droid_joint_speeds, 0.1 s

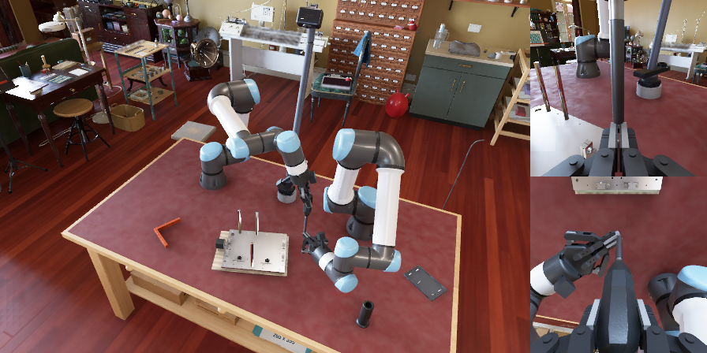R joints 48 18 75 103 73 -60, 344 211 337, -11 32 -94, -94 -34 -1, 32. L joints -16 21 116 55 57 4, 358 231 144, -64 -76 -13, -76 64 -1, 2. Camera 1371 488 1252, -72 -33 -61, -42 91 2

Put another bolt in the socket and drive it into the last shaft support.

[0.00, 0.00, 0.00, 0.00, 0.00, 0.00, 0.74, 0.00, -0.01, 0.01, 0.00, 0.00, 0.00, 1.00]
